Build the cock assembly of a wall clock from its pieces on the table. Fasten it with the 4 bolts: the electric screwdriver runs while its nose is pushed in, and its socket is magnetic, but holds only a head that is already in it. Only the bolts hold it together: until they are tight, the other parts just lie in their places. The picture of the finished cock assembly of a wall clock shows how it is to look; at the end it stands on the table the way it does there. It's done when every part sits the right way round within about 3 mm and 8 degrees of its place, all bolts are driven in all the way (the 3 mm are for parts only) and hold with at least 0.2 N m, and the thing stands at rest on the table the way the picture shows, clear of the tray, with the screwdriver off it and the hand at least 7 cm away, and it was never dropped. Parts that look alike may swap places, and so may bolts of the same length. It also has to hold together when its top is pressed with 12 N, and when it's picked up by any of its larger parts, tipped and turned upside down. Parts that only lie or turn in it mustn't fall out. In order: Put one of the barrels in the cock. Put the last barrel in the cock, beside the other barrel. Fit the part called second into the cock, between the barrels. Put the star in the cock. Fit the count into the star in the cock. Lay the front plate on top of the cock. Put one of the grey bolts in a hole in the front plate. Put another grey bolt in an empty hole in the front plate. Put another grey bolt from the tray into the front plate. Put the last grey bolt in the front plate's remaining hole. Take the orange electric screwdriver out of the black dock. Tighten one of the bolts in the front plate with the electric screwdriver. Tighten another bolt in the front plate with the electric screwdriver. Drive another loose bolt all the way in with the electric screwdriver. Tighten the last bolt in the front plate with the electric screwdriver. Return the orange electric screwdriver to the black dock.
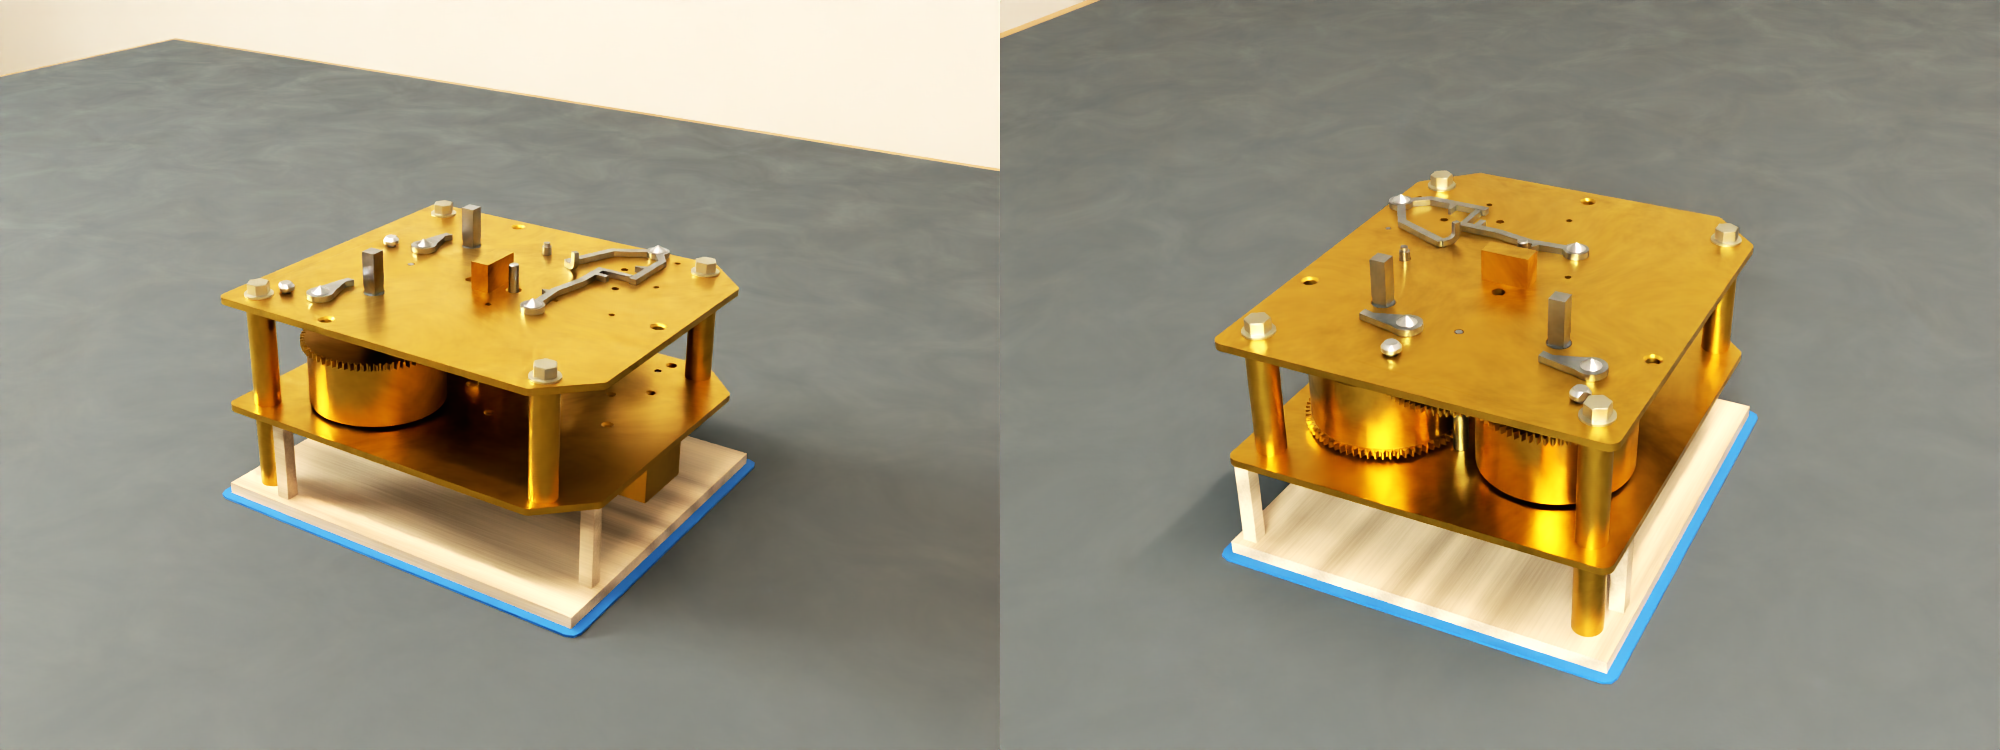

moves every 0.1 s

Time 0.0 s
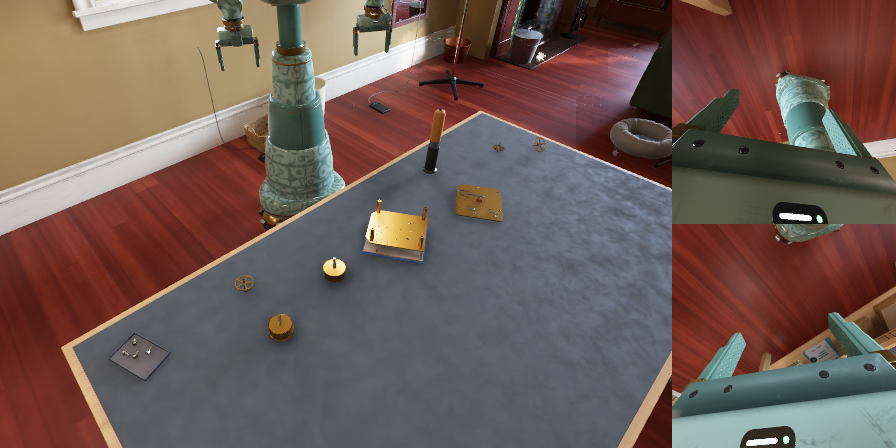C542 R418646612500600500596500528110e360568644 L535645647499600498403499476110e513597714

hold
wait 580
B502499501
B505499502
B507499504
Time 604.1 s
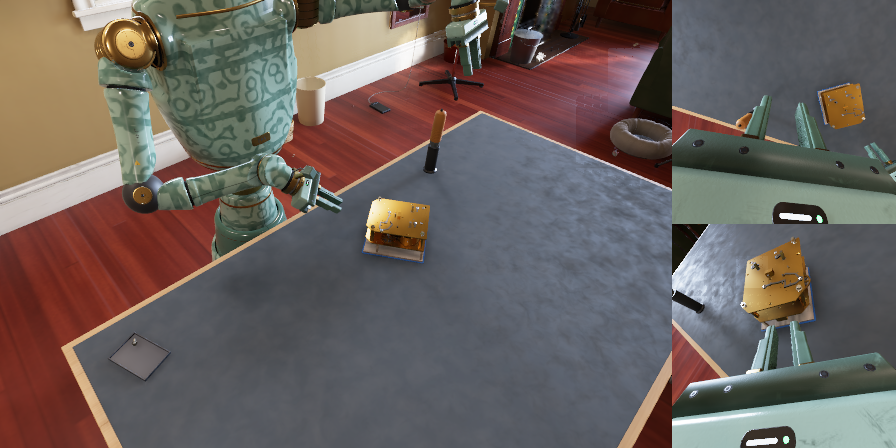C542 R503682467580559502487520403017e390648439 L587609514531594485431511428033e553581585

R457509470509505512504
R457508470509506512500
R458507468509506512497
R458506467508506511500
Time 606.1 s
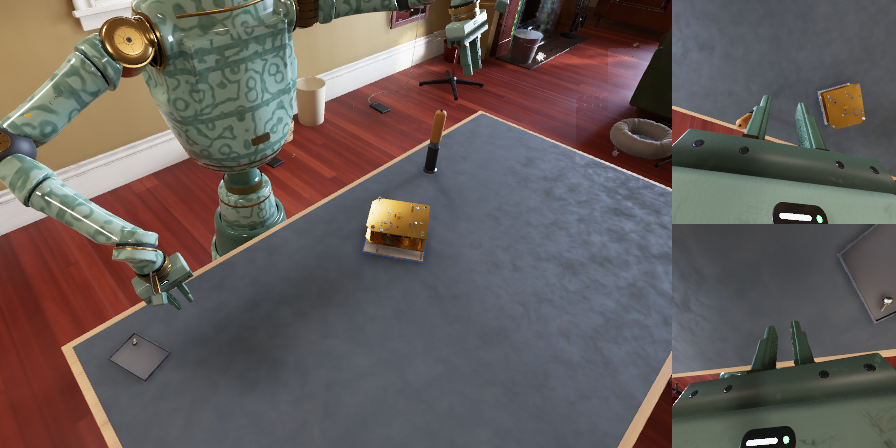C542 R411701400514598512419518444019e347606419 L587609514531594485431511428033e553581585

R457510469501509512500
R459511471501509512500
R461511474500508511500
R468509480500506509500
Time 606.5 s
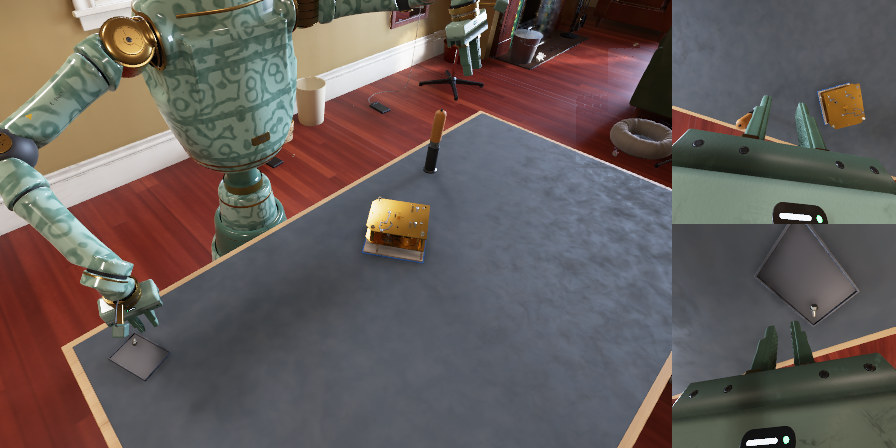C542 R393706388500599513411506455019e348607419 L587609514531594485431511428033e553581585

R476506485500504507500
R486503491500503504500
R495501496499501502500
hold
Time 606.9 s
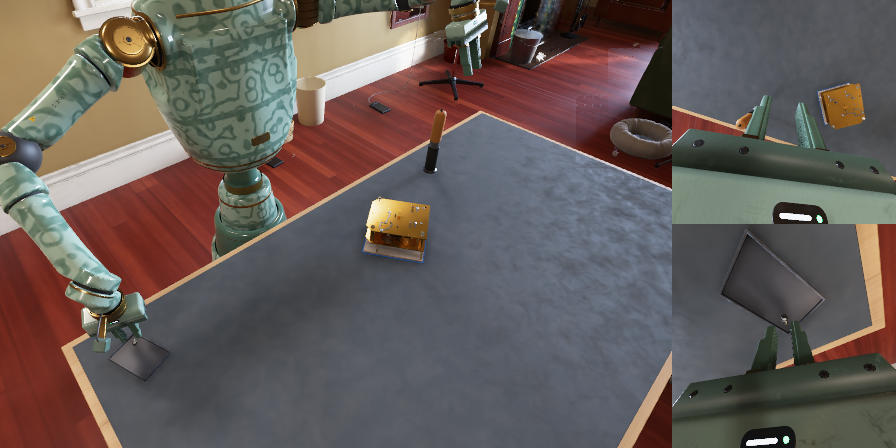C542 R386708383494599514409500459019e349609418 L587609514531594485431511428033e553581585

hold
hold
hold
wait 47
R499500500500500500496
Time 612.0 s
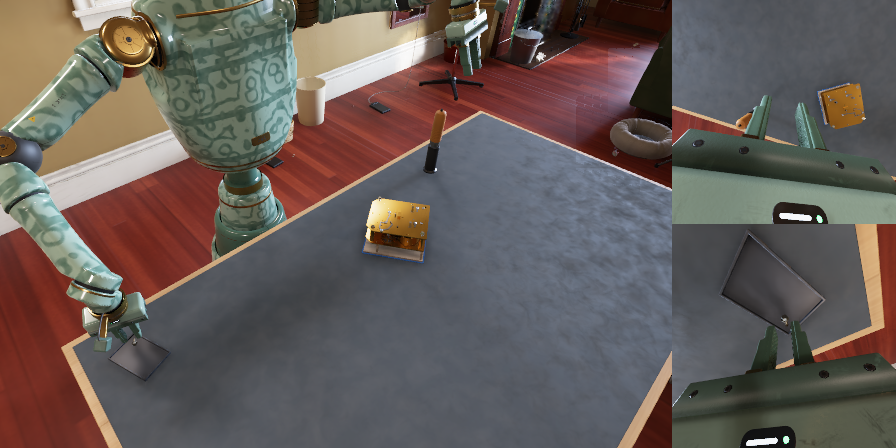C542 R387708383493599513409499459019e349609418 L587609514531594485431511428033e553581585

R499502500
R500504499
R500505499
R500506499
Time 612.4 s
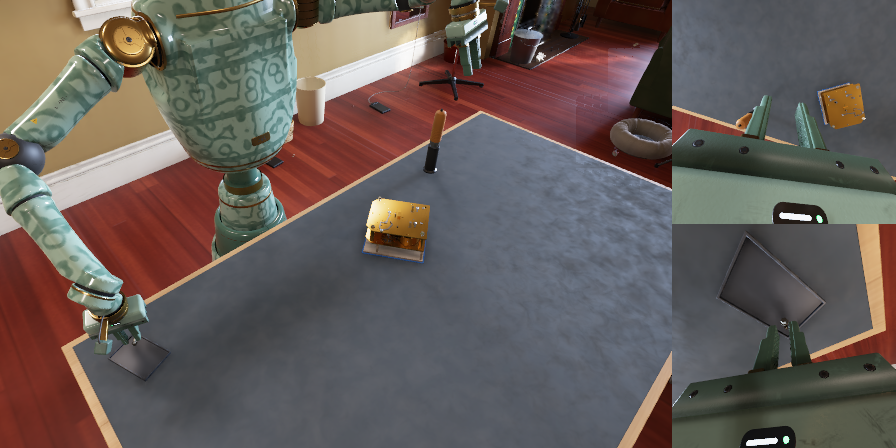C542 R386710383493599513409499459015e350610418 L587609514531594485431511428033e553581585

R500506499
R500506499
R500505499
R499505499
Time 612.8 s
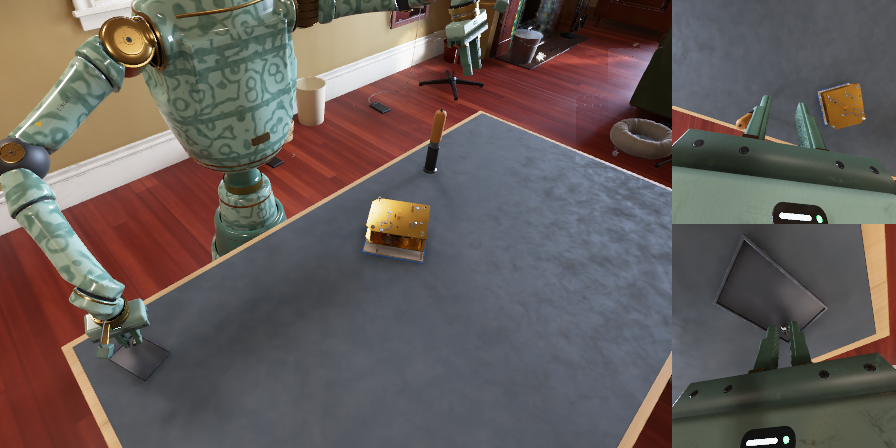C542 R386712382493599513409499459015e352612418 L587609514531594485431511428033e553581585

R500505499
R500505500
R500504501
R500504501
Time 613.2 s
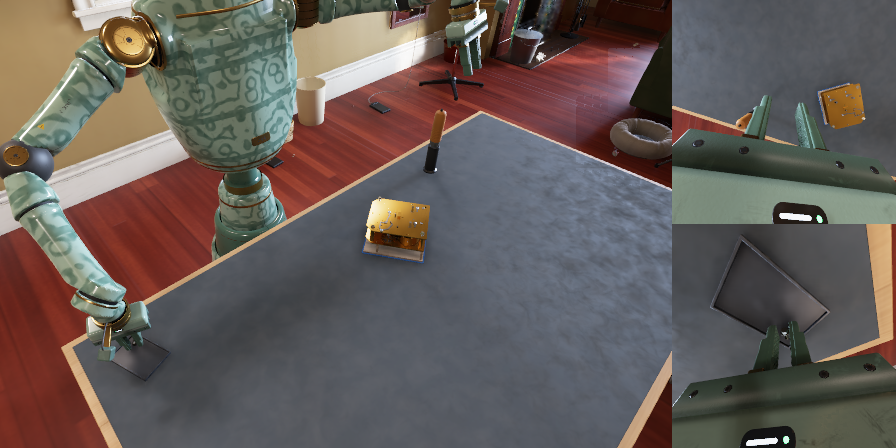C542 R386714382493599513409499459015e353613418 L587609514531594485431511428033e553581585

R500503500
R500502500
hold
hold
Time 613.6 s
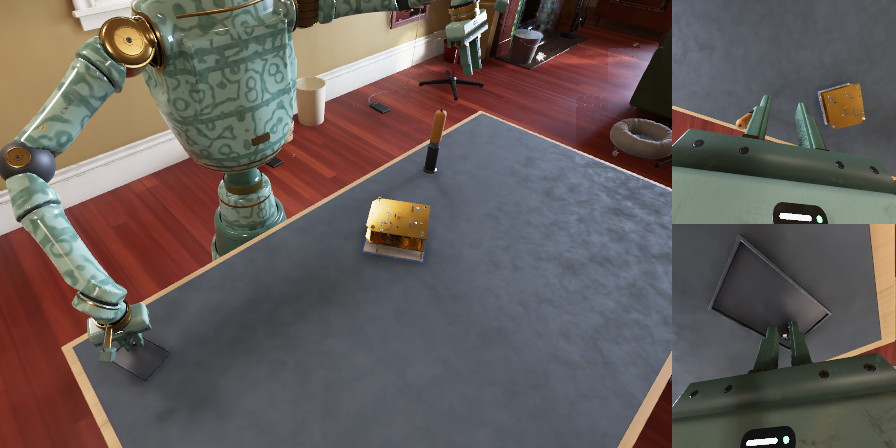C542 R386715382493599513409499459015e353614419 L587609514531594485431511428033e553581585

R500499500500500500485
hold
hold
hold
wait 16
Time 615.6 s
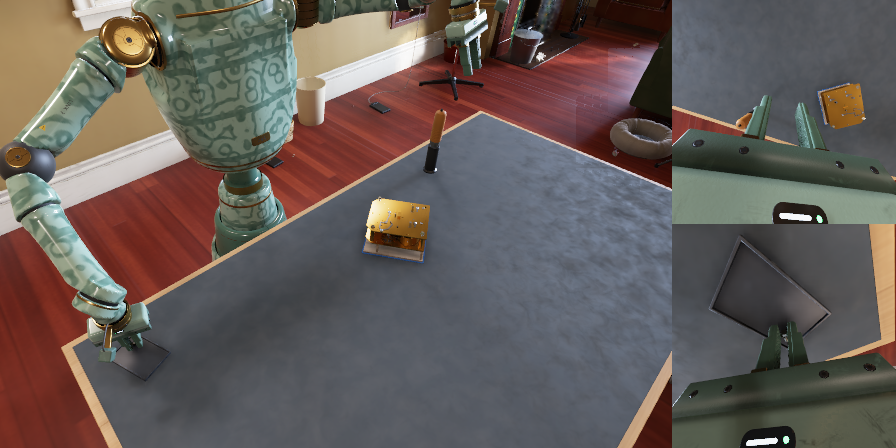C542 R387715382493599513409499459010e353614419 L587609514531594485431511428033e553581585

R499494500
R499487500
R499481500
R499481501
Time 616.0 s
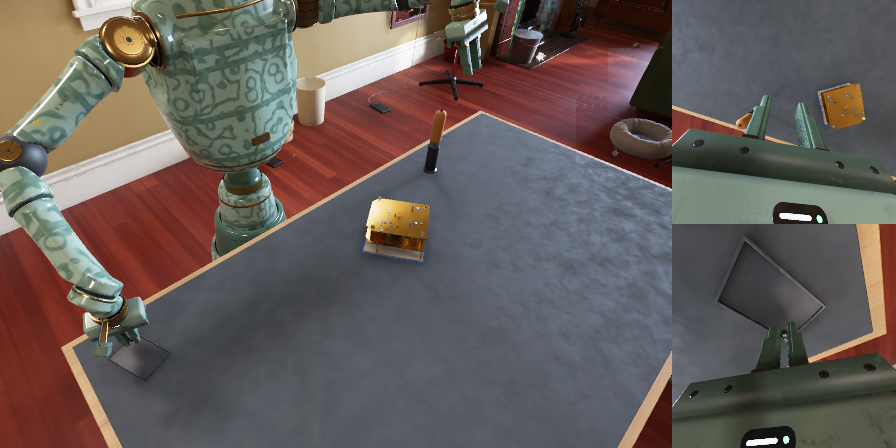C542 R386710382493599513409499459010e351611418 L587609514531594485431511428033e553581585

R499487501
hold
hold
hold
hold
R500499500
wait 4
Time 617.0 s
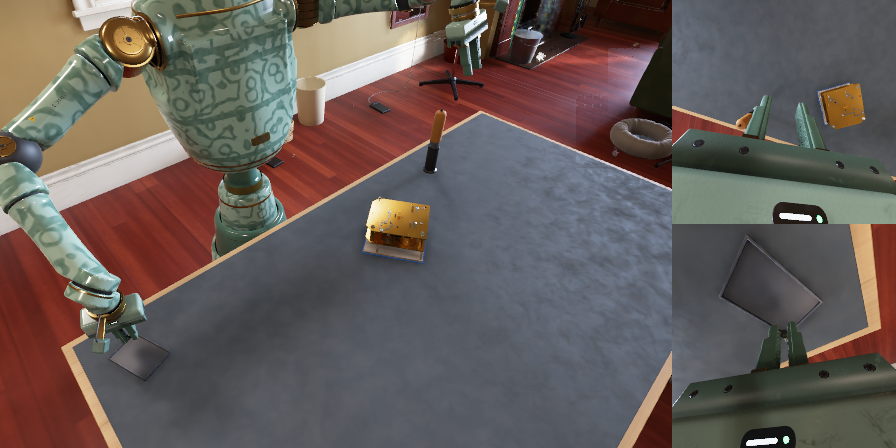C542 R386707382493599513409499459010e350609418 L587609514531594485431511428033e553581585

B500504500
B500509500
B500515500
B500521500
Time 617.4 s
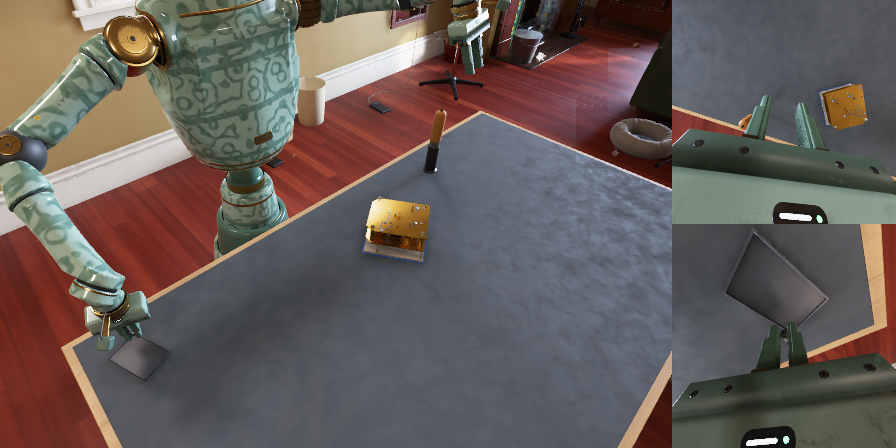C542 R389707384493599514409500459010e352609421 L590608516531594485431512428033e555581587

B500527500
B500532500
B500537500
B500542500
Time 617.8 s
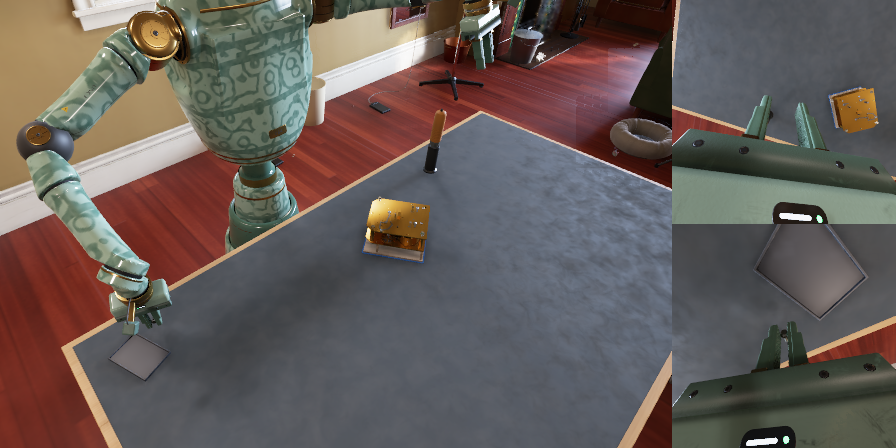C542 R398708393493599514409500459010e362609430 L599608525531594485431512428033e565581596

B500546500
B500550500
B500553500
B500556500
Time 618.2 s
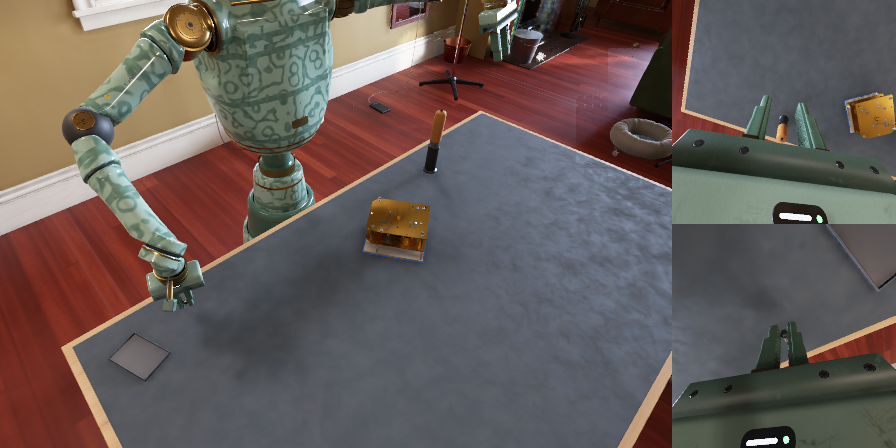C542 R414707407493599514409499459010e377609443 L615608539531594485431512428033e581581610

B500558500
B500560500
B500561500
B501561500
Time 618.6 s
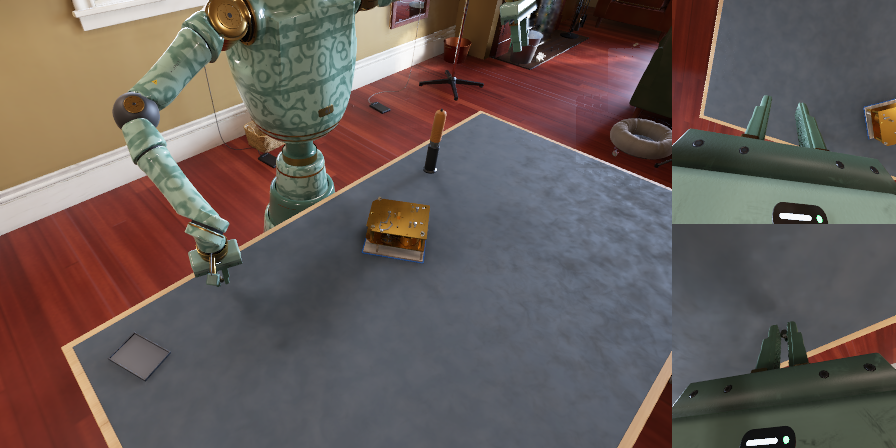C542 R433707424493599513409499459010e396609460 L634609556531594485431511428033e599581627

B501560500
B500560500
B500558500
B500557500
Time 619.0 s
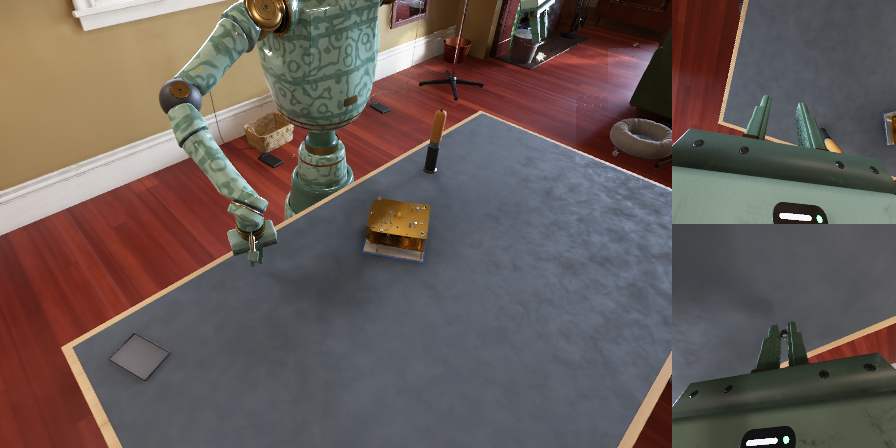C542 R452707441493599513409499459010e415609477 L653609573531594485431511428033e618581644

B500554500
B500551500
B500548500
B500543500
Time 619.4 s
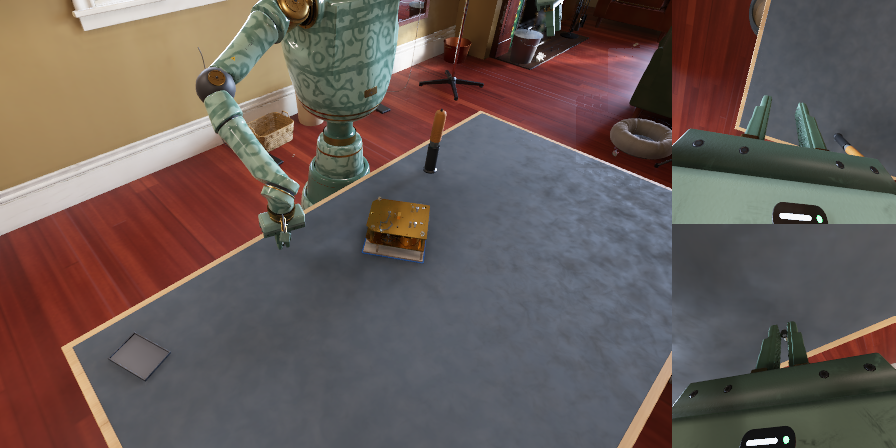C542 R468707456493599513409499459010e431609492 L669609588531594485431511428033e635581659

B500538500
B500534500
B500528500
B500523500
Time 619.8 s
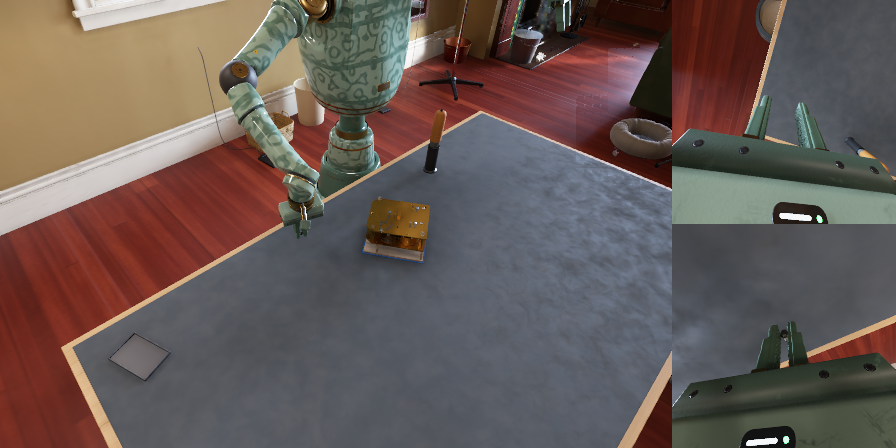C542 R479707466493599513409499459010e442609502 L680609598531594485431511428033e645581669

B500517500
B500511500
B500505500
hold
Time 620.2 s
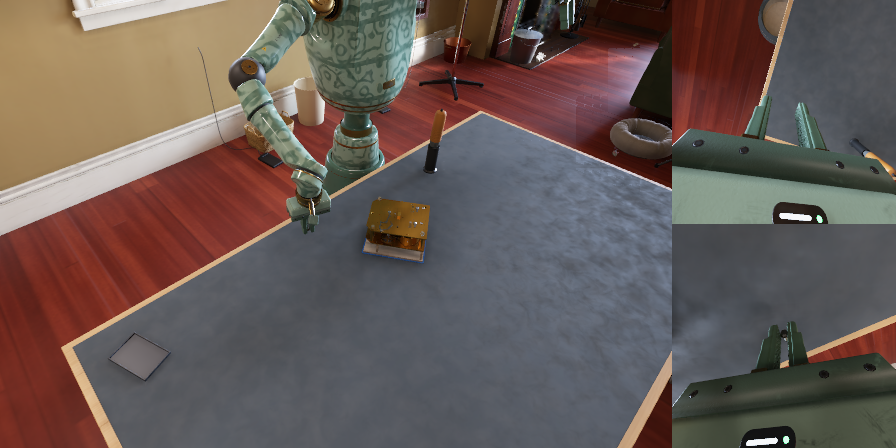C542 R483707469493599513409499459010e446609505 L684609601531594485431511428033e649581672

hold
hold
hold
hold
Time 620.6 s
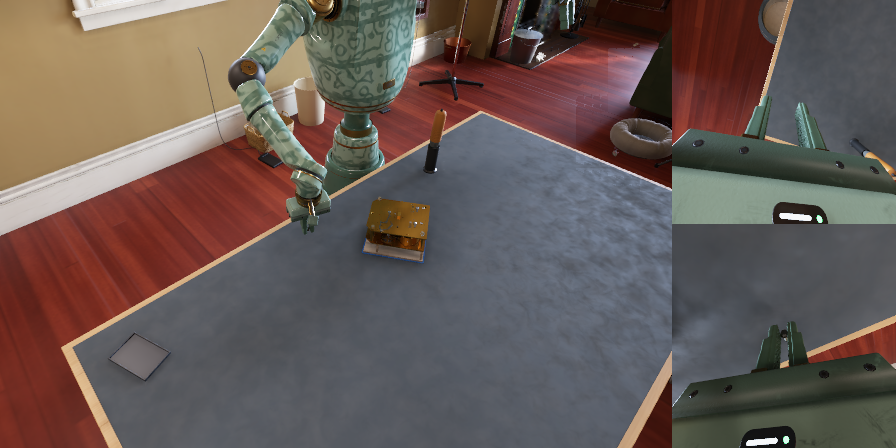C542 R483707469493599513409499459010e446609505 L684609601531594485431511428033e649581672

hold
hold
hold
hold
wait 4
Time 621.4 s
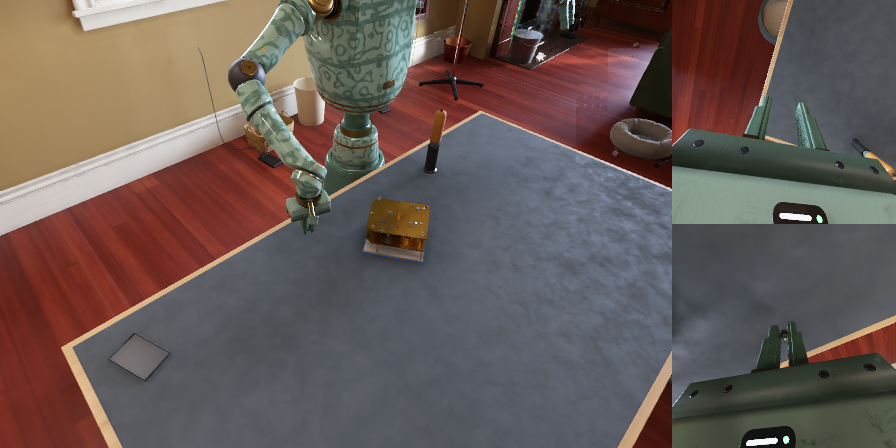C542 R483707469493599513409499459010e446609505 L684609601531594485431511428033e649581672

hold
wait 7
R503496501498500500500
R511489501495501500500
R520481502491503500500
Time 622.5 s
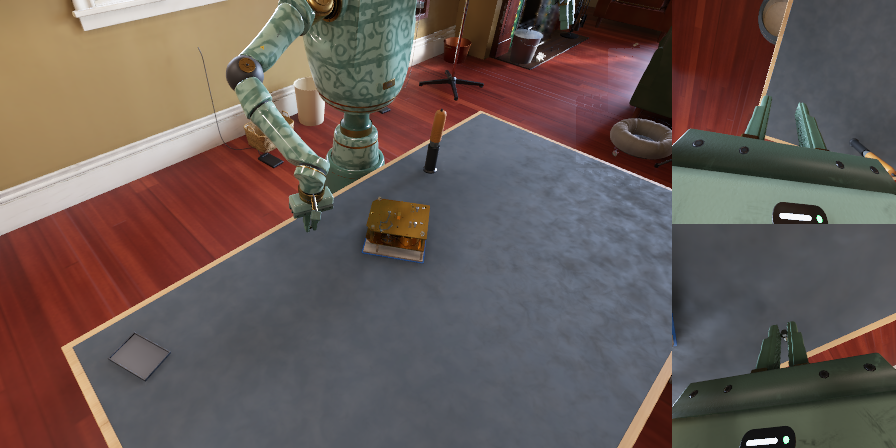C542 R486704469493599508408497460010e445607505 L684608601531594485431512428033e649581672

R529473503487504499500
R534469504485505499500
R537468504484505499500
R538469504483505499500
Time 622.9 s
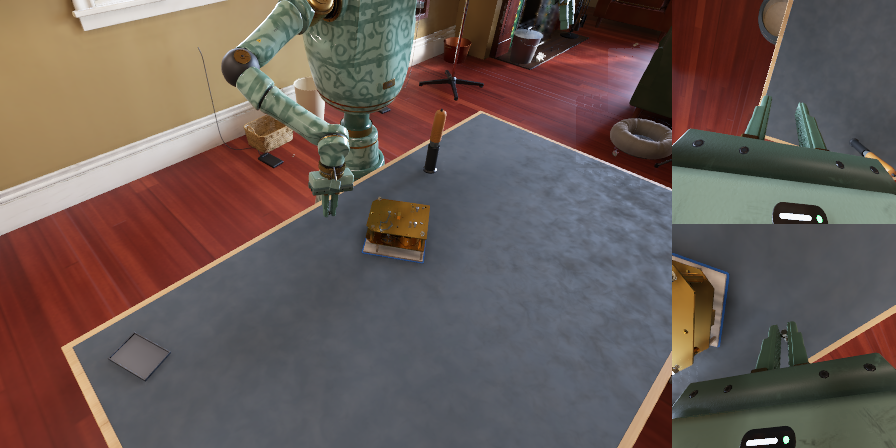C542 R500691470494599486406489468010e443603505 L684609601531594485431512428033e649581672

R538471504482505498500
R537474503482505498500
R537477502483504498500
R537480502483504497500
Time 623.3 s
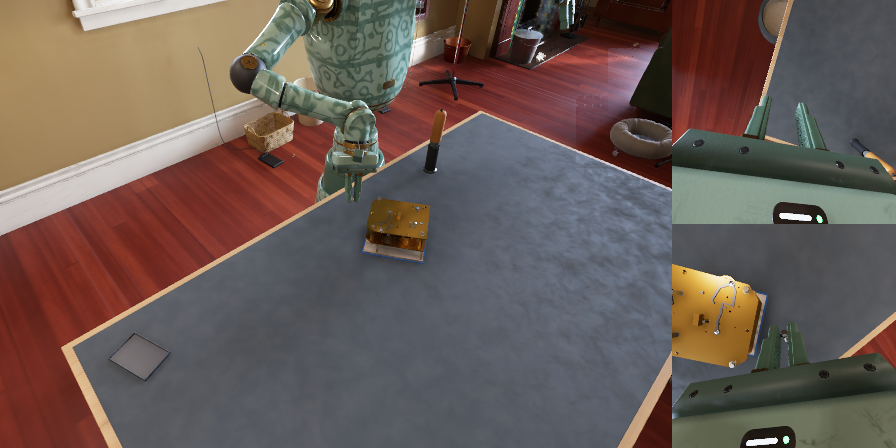C542 R516680471495592462404485478010e448606503 L684609601531594485431512428033e649581672

R537484503483505497500
R538486505482505497500
R538489506482504496500
R538491506483503496500
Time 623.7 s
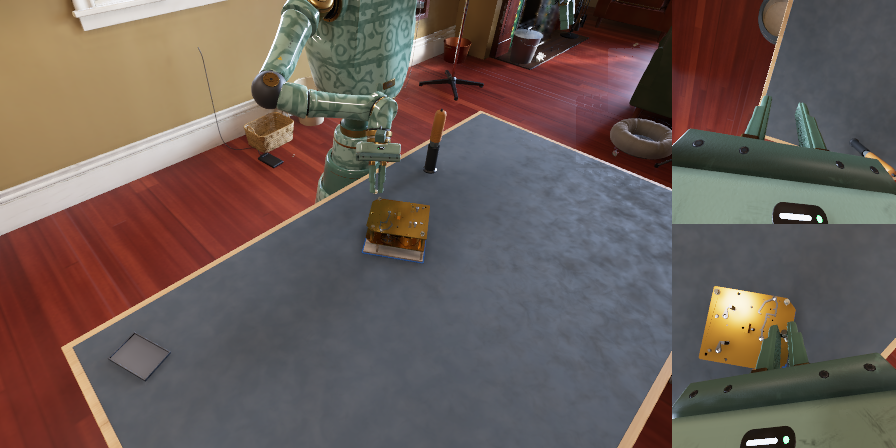C542 R532675473496580440402486488010e460615501 L684609601531594485431512428033e649581672

R538492505483503496500
R539494505482503495500
R539499506482503495500
R538503507483503494500
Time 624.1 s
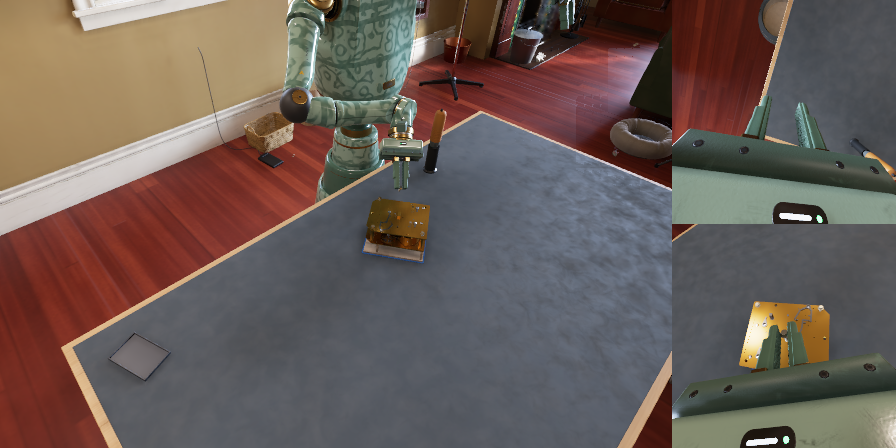C542 R549673475497562422401490496010e476627504 L684609601531594485431512428033e649581672

R537505507483502494500
R535506506483502494500
R532510505485501495500
R525515504488501496500
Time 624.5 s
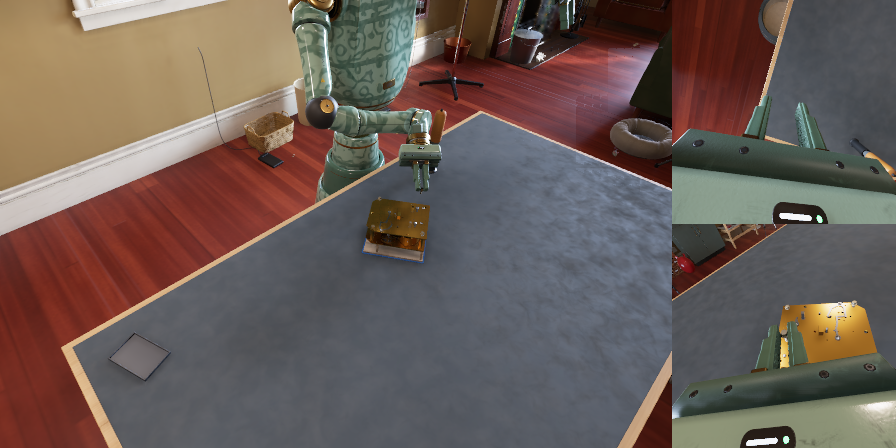C542 R563676477498542409400497501010e492635511 L684609601531594485431512428033e649581672

R515519502493500498500e522505509
R506520501497500499500
R500518500
R498514501
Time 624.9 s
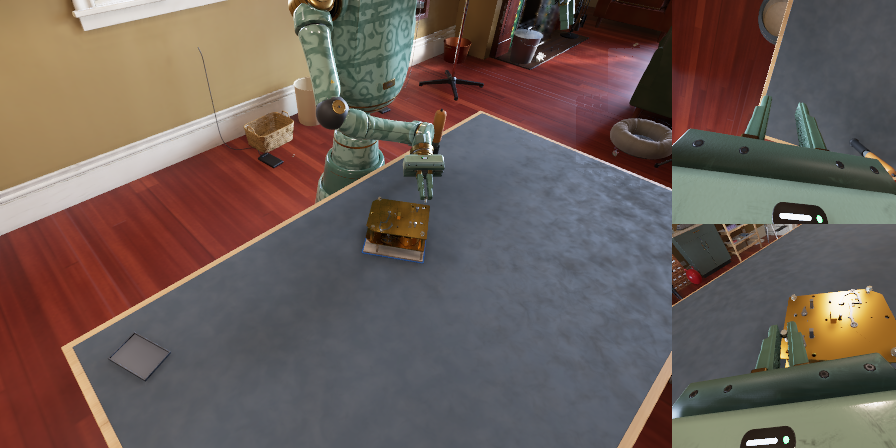C542 R566684477498537407400499501010e499637515 L684609601531594485431512428033e649581672

R499507501
hold
hold
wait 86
R500500501
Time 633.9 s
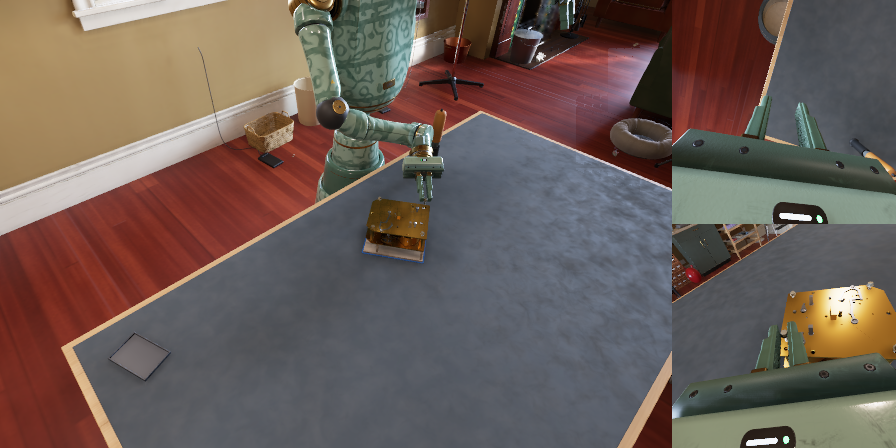C542 R566685477498538407400499501010e500638515 L684609601531594485431511428033e649581672

R501502502499500500500
R502504502
R502504502498499500500
R501504502
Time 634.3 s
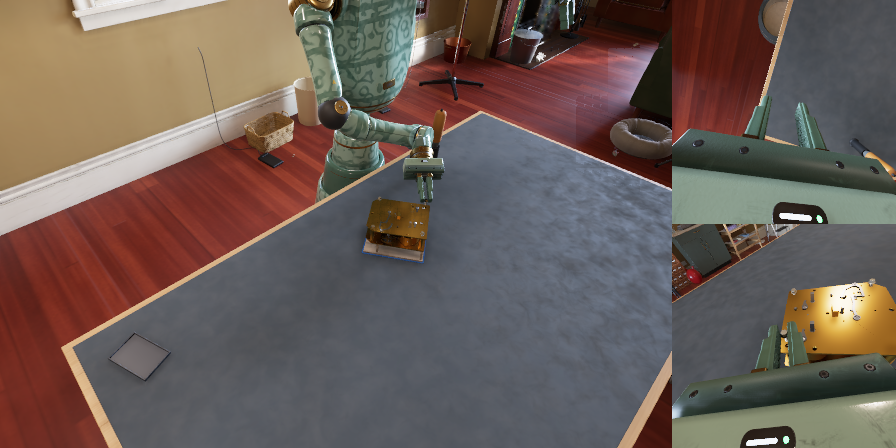C542 R567686478499536407400498501010e501638516 L684609601531594485431511428033e649581672

R501504502
R501505501
R501504500
R501503500
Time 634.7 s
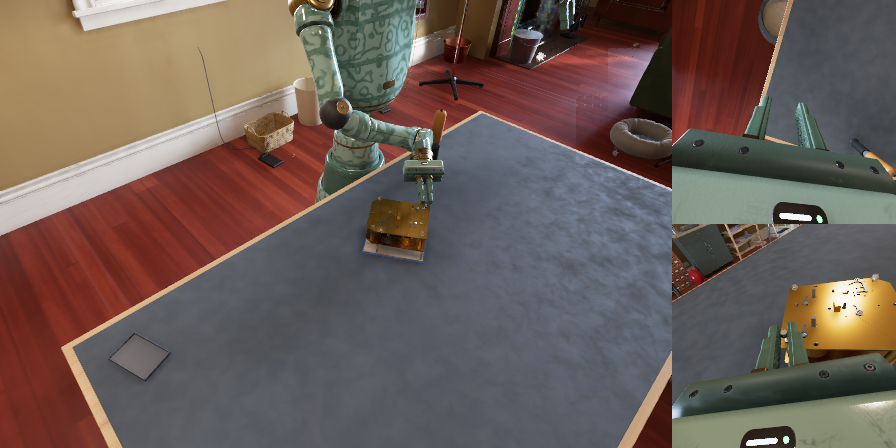C542 R567688478499536407400498500010e502639517 L684609601531594485431511428033e649581672

hold
R500500500
hold
R499500500
hold
R499501500
R499501500
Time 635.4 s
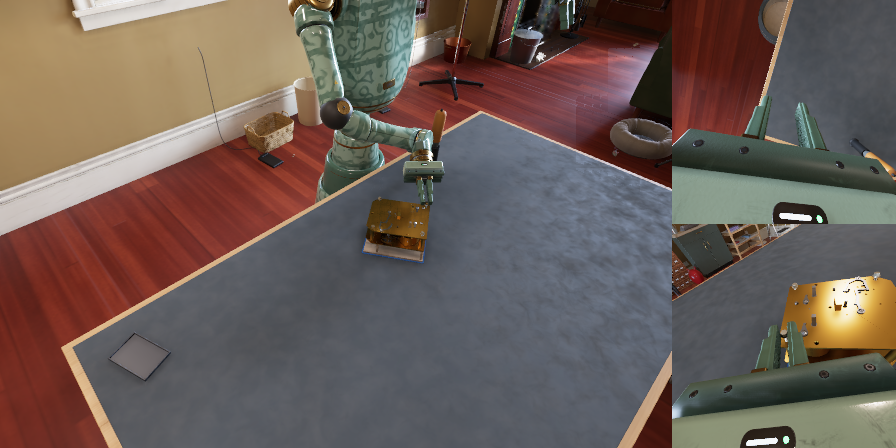C542 R567689478499536407400499500010e502639517 L684609601531594485431511428033e649581672

R499501500
R499501500
hold
R499501501
